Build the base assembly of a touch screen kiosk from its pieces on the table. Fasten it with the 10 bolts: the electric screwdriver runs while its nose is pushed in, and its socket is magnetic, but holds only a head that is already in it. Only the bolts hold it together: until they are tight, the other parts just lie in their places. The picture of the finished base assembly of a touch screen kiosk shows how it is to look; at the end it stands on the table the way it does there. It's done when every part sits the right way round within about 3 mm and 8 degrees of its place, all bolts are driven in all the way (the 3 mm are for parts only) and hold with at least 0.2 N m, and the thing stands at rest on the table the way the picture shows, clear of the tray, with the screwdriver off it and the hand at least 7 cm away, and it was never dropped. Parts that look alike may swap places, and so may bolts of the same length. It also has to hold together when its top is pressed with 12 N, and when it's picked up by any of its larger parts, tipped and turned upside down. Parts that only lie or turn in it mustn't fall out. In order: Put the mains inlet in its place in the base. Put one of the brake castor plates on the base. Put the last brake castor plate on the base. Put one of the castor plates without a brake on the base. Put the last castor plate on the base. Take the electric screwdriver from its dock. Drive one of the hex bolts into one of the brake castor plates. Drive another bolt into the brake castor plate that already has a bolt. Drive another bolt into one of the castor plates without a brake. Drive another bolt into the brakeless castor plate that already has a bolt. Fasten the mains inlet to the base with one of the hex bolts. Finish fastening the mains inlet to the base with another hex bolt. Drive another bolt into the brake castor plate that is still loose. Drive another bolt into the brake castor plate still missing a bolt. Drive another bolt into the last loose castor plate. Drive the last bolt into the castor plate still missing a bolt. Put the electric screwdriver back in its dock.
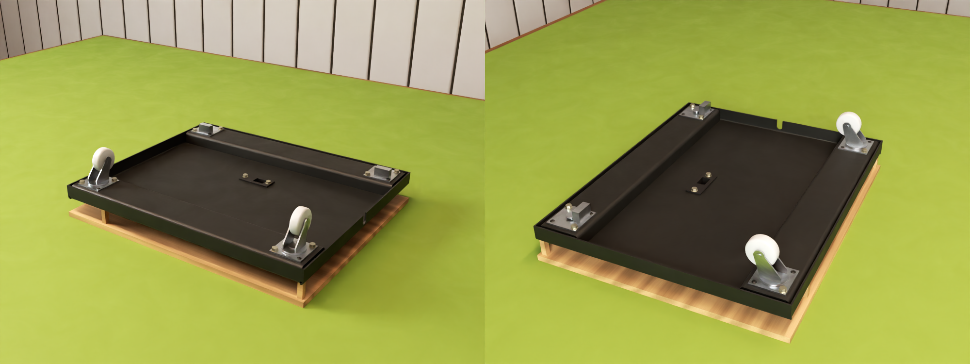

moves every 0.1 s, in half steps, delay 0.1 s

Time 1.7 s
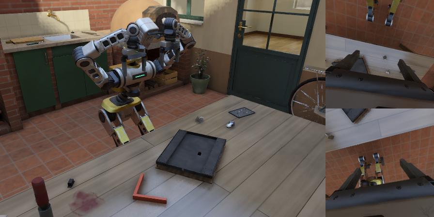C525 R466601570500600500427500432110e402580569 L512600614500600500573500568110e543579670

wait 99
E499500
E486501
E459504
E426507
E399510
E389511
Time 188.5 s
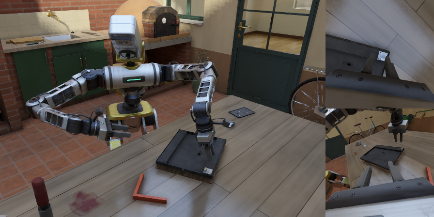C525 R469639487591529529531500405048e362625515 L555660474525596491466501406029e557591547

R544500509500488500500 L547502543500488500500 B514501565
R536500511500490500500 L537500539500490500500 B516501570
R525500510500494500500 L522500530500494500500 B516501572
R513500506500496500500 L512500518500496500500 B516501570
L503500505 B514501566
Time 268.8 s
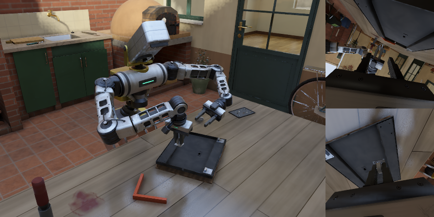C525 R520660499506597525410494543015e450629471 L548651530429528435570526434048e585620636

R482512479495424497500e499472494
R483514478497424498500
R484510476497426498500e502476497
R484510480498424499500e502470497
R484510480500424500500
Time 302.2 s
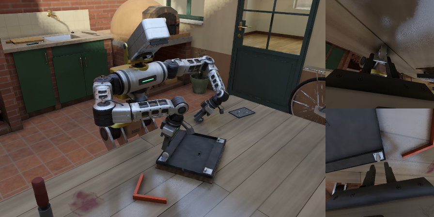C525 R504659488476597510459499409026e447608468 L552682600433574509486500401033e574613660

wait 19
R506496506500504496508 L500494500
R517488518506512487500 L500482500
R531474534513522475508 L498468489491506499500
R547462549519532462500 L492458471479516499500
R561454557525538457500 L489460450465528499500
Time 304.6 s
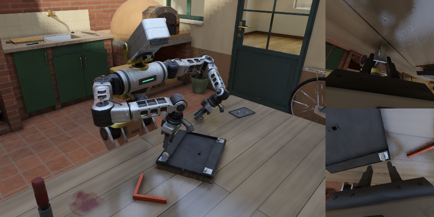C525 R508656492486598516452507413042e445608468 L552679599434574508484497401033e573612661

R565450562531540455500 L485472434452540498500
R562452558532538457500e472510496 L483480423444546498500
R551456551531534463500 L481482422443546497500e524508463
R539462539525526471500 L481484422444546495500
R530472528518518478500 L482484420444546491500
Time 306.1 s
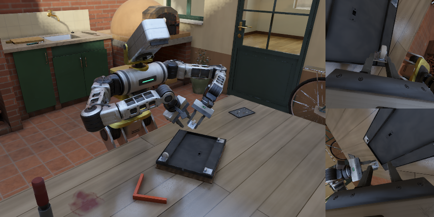C525 R528640511545579541437561451042e436612467 L539662539447580473419461543033e587618623

L488480421454548471500
L487480423457546470500e497496437
L485484434462540474500
L489488450471532479500
L493492470482520487500
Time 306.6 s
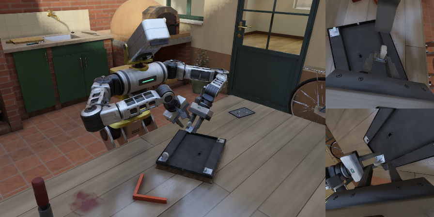C525 R528640511545579541437561451042e436612467 L535657519453580462443506582033e587618607

L499496487492508495500
hold
hold
hold
hold
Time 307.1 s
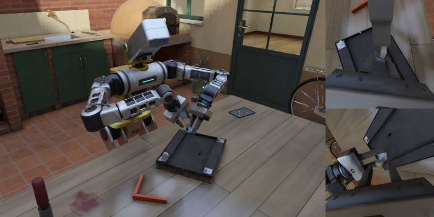C525 R528640511545579541437561451042e436612467 L534656515455579459451516586033e586618604

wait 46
R500502500
R504508505
R511518509501500503500
R515522514
R515524514
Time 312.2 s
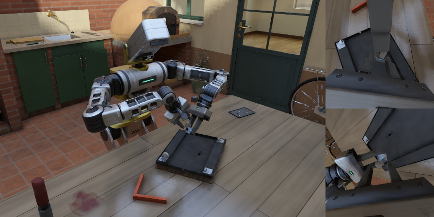C525 R529643512544580541437560451042e438613467 L534656515455579459451516586033e586618604

R511520509499502502500
R509516508
R507512507500500500500
R504508505500500500460
R502504501500500500460
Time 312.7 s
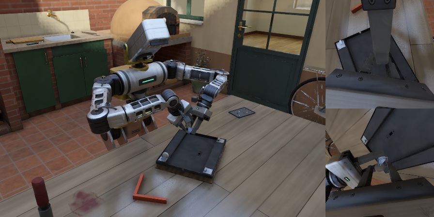C525 R532647515543580541436560452042e441615468 L534656515455579459451516586033e586618604

R500500500500500500460
R500500500
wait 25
L500500500500500500515
hold
hold
hold
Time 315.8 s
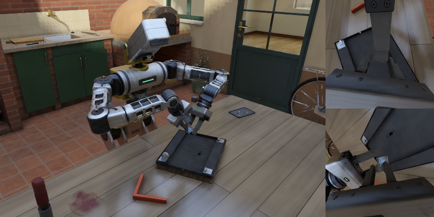C525 R532647515543580541436559452026e442615468 L534656515454579459451516586048e586618604

hold
L503494502
L509484508
L518472516
L526464523501500498500
L537460531501496491500
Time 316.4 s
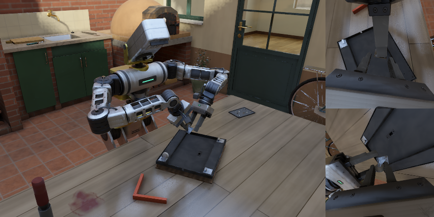C525 R532647515543580541436559452026e442615468 L537652517455579459451516586048e587617606

L551460539502492485500
R497506508501508506500 L563464547505490477500
R497512517505516515500 L570470554505490473500
R496520528507528526500 L572474555505488470500
R496528540509540534500 L572476555505486470500
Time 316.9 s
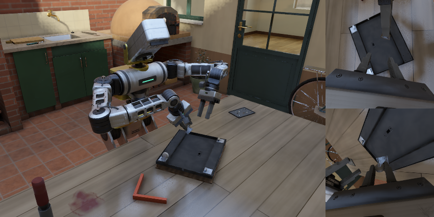C525 R531649517541582539428555459026e443615468 L552642529474587458448523582048e588610618

R492534550510546540500 L570474554505488470500e494472551
R491534551509550541500 L568474553505488473500
R490534553506554539500 L556478543505490477500
R490534553503556540500 L542484531503494483500
R491530548503554537500 L523490517504496490500
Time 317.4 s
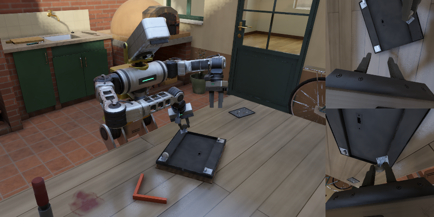C525 R529658531525592531403525502026e456611471 L569636542500592461446533577048e586604631

R492530542502552534500 L508496505502498497500
R493526533499542528500
R496516526500532519500
R496508514499518509500
R497502505500506504500
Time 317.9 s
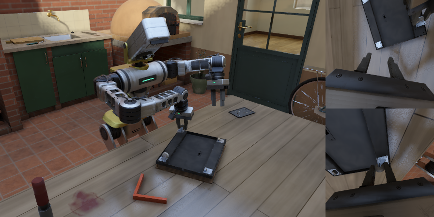C525 R527665541511596524408501539026e469610477 L571635544503592461446534577048e586603632

R500500500
hold
hold
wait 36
R501504506
R506508516
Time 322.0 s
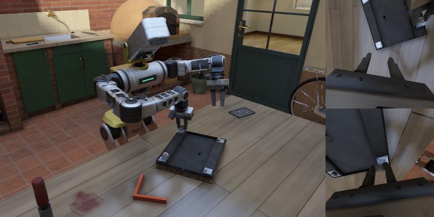C525 R527665541510597524408500540026e470610478 L571635544503592462446534577048e586603632

R512514526500498500500
R515520536
R511520531
R506512516
R502504504
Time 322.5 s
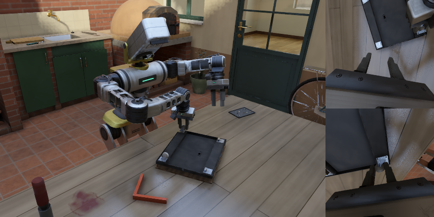C525 R530669548509597524408499539026e476612482 L571635544503592462446534577048e586603632

R500502500
hold
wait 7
R500502500
hold
R500504500
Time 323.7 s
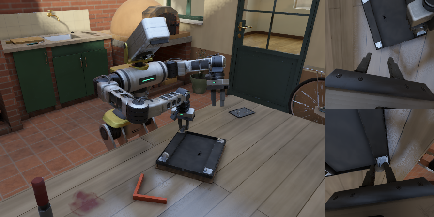C525 R530670548510597524408500539026e476612482 L571635544503592462446534577048e586603632

R503504499
R503504499
R500504500
R500504500498498499500
R500504500
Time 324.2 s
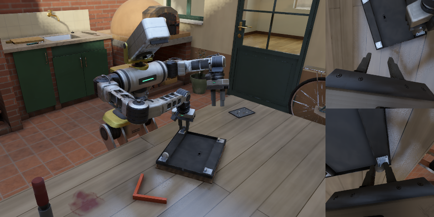C525 R531671548510597524408500539026e476613482 L571635544503592462446534577048e586603632

R500504500500500500500
R500506500
R500508500
R500500500
hold
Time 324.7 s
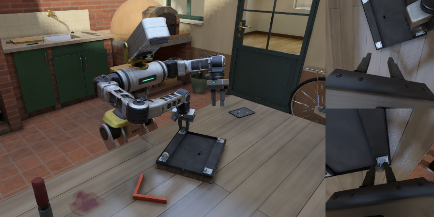C525 R531671548510597524408500539026e476613482 L571635544503592461446534577048e586603632

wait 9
R500502500
R500504500
hold
R497506501
R496506502
hold
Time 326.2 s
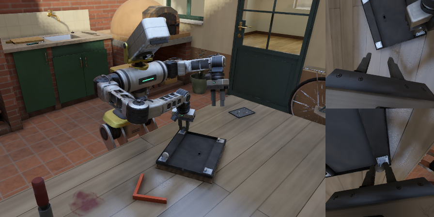C525 R531671548510597523408500539026e476613482 L571635544503592461446534577048e586603632

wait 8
R496504502
R499504502
R499502502500500500500
R500502500
hold
R500502500500500500514
R500502500500500500512
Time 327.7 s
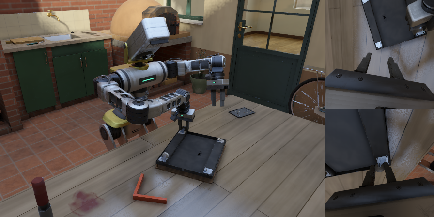C525 R530671548510597523408500539026e476613482 L571635544503592462446534577048e586603632

hold
R501494498
R499484497
R498468496
R498452496
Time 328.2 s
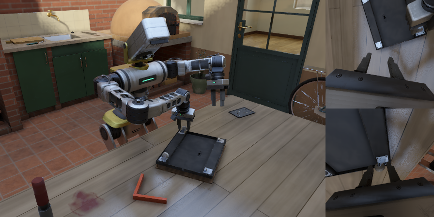C525 R530670547510597523408500539038e476612482 L571635544503592461446534577048e586603632

R499446494
R498450496
R497464498
hold
R500498500
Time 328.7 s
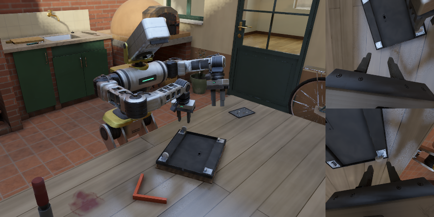C525 R530657546511597523408501539038e475606481 L571635544503592461446534577048e586603632

hold
hold
R500500500
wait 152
R499500494500500500510 L502502504500498500481
R498498477499500502500 L513508517502492504500
R495494456496502502511 L526516538505484508470
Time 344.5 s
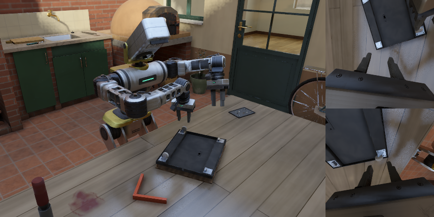C525 R530657546510597523408500539048e475606481 L571635544503592462446534577039e586603633

R490490430495502504500 L538522560505474510500
R484488409494504506505 L547528575509468513500
R479488399494504506500 L552530583510464514500
R477490398491504506500 L552530585510462514500
R475490401491504506500 L554530586510462511500
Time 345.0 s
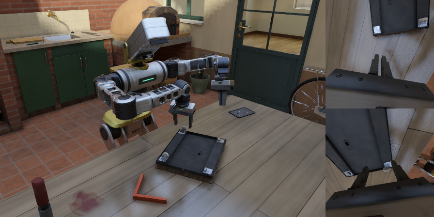C525 R526655526507598519409499542064e464604474 L582641560502595468426523563008e581606648

R474490403491504506500 L557530586510462511500
R472488402491504506500 L555532585511462512500
R469488402491504506500 L554532586510462511500
R467488403491504506500 L554530586511460509500
R464488404490504508500e458486492 L555526585511460509500
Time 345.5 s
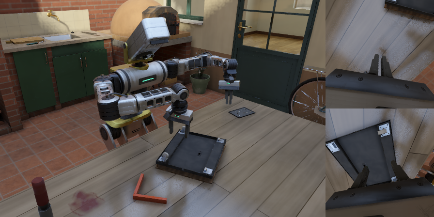C525 R519651500502599511411497545064e450602470 L597650583501597477406509534008e572608663

R462488403490504508500 L554526584512462507500
R458488405491504506500 L552526583510462506500
R454488409491504506500 L554526584511460505500
R450488411490506508500 L557526586511460505500
R444486413490506508500 L558528584511460505500
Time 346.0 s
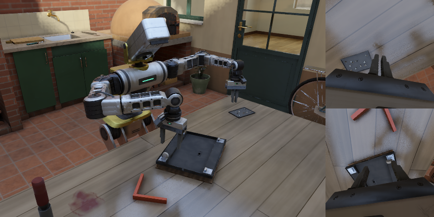C525 R509648476497600504413496548064e439600468 L610656604501599486400501501008e566607669

R439486414489504507500 L557528581510460504500
R436486417490504505500 L554528579511462502500
R434484421491506506500e456488503 L549526576511464502500
R429484425490506508500 L540522561509472501500e507506493
R426484427489504507500 L527516543507480500500
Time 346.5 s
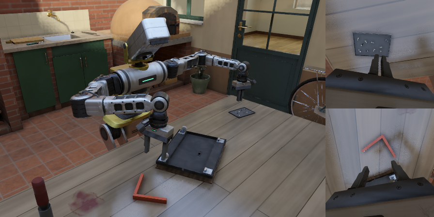C525 R492644451490599495416495554064e427599468 L626664628499600497408498462008e566607669

R423486430489504507500 L514508523
R421484434489504507500 L504500505501498498500
R415486439489504507500e451494509
R412484444490504505500 Le500500500
R409486449490506505500
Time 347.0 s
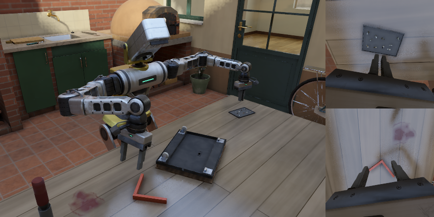C525 R470640432484598485418495557064e414598470 L630666634500600500411500453008e567607669

R408486454490506505500
R409484457490504505500
R409484457490504505500e455498519
R408484458490504505500
R406484462490504505500
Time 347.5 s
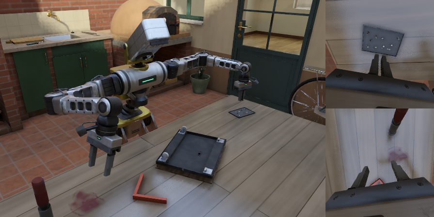C525 R448636421480595478421497561064e401599474 L630666634500600500411500454008e567608669

R403484467491504506500
R404484472491504506500
R405486478490504505500
R409490483491504504500
R426490486493504503500
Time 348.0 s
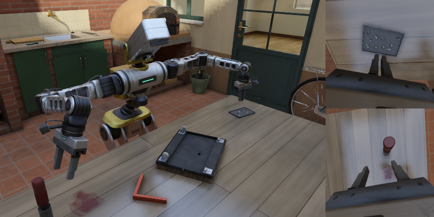C525 R420632411474592470423499564064e389602480 L630666634500600500411500454008e567608669

R448492488495502504500
R475496494 L502500501
R491498499
hold
hold
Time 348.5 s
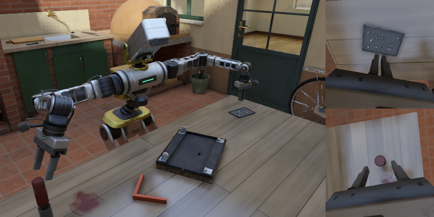C525 R408630409471590467424500565064e385604483 L630666634500600500411500454008e567608669

hold
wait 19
R500502500
R498510499
R497520498
R493534496
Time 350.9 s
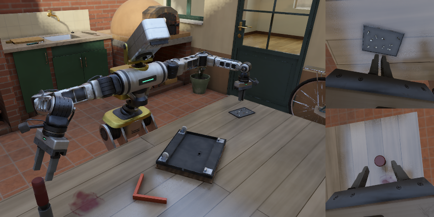C525 R407632409471590467424500565064e385605483 L630666634500600500411500454008e567608669

R493548493
R491554492498500499500
R491554492
R491546492
R492536490
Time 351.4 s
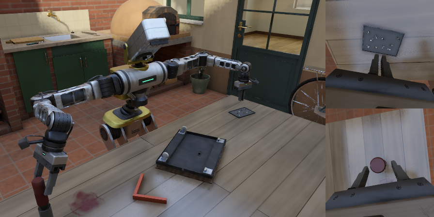C525 R405645407471590466424500565064e383607485 L630666634500600500411500454008e567608669

R493528493
R493524496
R495520497
R496516495500500500460
R498510496500500500460
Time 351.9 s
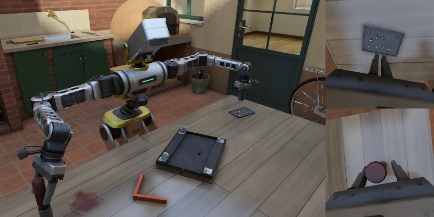C525 R404651405472590466424501565064e382608485 L630666634500600500411500454008e567608669

R498504499500500500460
R500500500500500500490
R500500500500500500490
R500500500500500500490
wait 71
E509500
E533500
E563500
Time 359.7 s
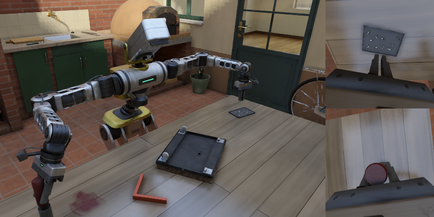C525 R403652405472590466424501565035e382608485 L630666634500600500411500454008e567608669

E584500
E586500
E565500
hold
hold
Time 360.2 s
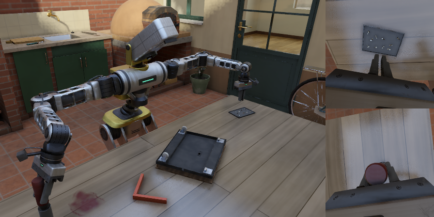C525 R403652405472590466424501565035e382608485 L630666634500600500411500454008e567608669

hold
hold
hold
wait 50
L503502493500496500500
L513504480500488500500
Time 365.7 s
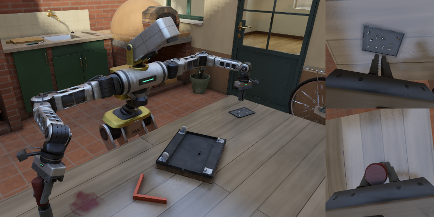C525 R403652405472590466424501565035e382608485 L630666634500600500412500453008e567608669

L527508464500478500500
L538516447500464500500
L544522439500452500500
L540524441500440500500
L525526453500432500500
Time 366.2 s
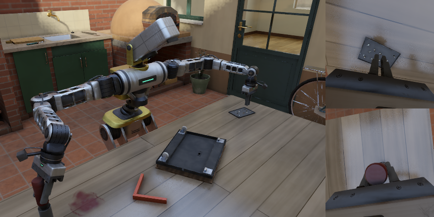C525 R403652405472590466424501565035e382608485 L639670622499600499431499428008e575611658

L500526478502430499500
L480524506502434499500
L465522527499440498500
L459518533499450498500
L463514528500464500500
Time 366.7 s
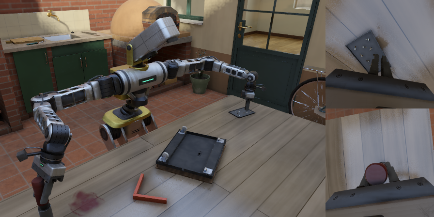C525 R403652405471590466424501565035e382608485 L635677621500600500484500401008e576612657

L476510518500478500500
L489504509
L497500502
hold
hold
hold
